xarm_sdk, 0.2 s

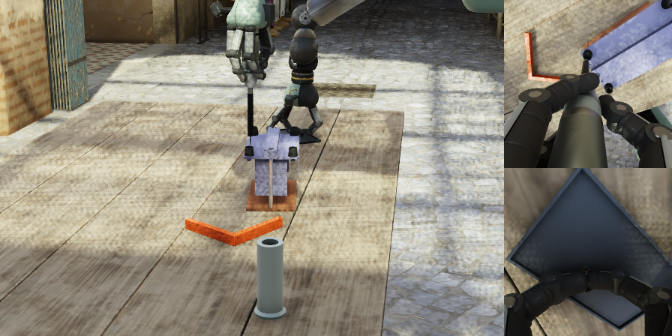R 495 -481 7, 4 -2 -100, 98 -17 5, 0, tips 0 -9 129, 23 84 142, 0 5 131, -23 95 136. L 507 96 283, 0 2 -100, -50 -87 -1, 24, tips 0 17 144, 23 1 145, 0 -25 147, -23 4 144. Camera 193 1647 568, 19 -94 -29, -98 -20 -1
right.set_servo_cartesian([495.4, -481.4, 6.7, 177.4, 0.4, 80.2])
right.set_gripper_position(0)
right.move_thumb(0.0, -9.1, 128.9)
right.move_index(23.0, 83.7, 142.0)
right.move_middle(0.0, 5.2, 130.6)
right.move_ring(-23.0, 94.6, 136.0)
left.set_servo_cartesian([507.3, 96.3, 283.4, -179.4, 0.7, -29.9])
left.set_gripper_position(163)
left.move_thumb(0.0, 16.9, 144.5)
left.move_index(23.0, 0.9, 145.5)
left.move_middle(0.0, -25.0, 146.7)
left.move_ring(-23.0, 3.6, 143.5)

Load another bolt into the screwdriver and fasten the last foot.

right.set_servo_cartesian([493.7, -481.5, 4.2, 178.4, 0.4, 80.2])
right.move_thumb(0.0, -10.1, 128.8)
right.move_index(23.0, 82.0, 142.3)
right.move_middle(0.0, 6.1, 130.5)
right.move_ring(-23.0, 93.0, 136.5)
left.set_servo_cartesian([507.4, 96.1, 284.2, -179.3, 0.7, -29.9])
left.set_gripper_position(60)
left.move_thumb(0.0, -1.0, 136.5)
left.move_index(23.0, 1.0, 145.8)
left.move_middle(0.0, 0.1, 137.6)
left.move_ring(-23.0, 3.0, 143.7)
